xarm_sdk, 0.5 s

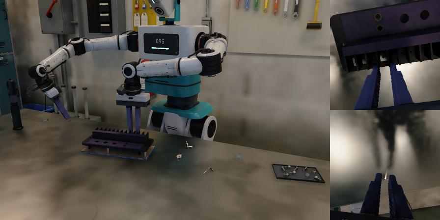R 426 -386 42, -39 16 -91, -36 -93 0, 14. L 428 69 59, -1 0 -100, 33 -94 0, 20. Base. Camera 1260 807 495, -78 -55 -29, -57 82 0
right.set_servo_cartesian([426.5, -385.9, 42.4, -179.8, 24.8, -21.3])
right.set_gripper_position(96)
left.set_servo_cartesian([428.4, 69.0, 59.5, -179.7, 0.3, 19.5])
left.set_gripper_position(130)
base.move(0.0, 0.0, 0.0)

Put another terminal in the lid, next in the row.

right.set_servo_cartesian([425.3, -388.3, 23.5, -179.8, 24.8, -21.8])
right.set_gripper_position(86)
left.set_servo_cartesian([428.5, 69.0, 59.5, -179.7, 0.3, 19.6])
base.move(-0.2, 0.0, 0.0)
